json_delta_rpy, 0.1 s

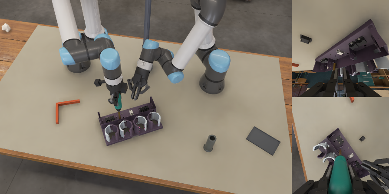R 431 -50 988, -1 2 -100, -100 8 1, 36. L 314 7 877, 69 -17 -70, 24 97 0, 10. Camera 1122 219 2011, -58 -11 -81, -19 98 0

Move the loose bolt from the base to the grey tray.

{"right": {"position": {"x": 0.1, "y": -0.5, "z": -1.7}, "grip": 0.31}}
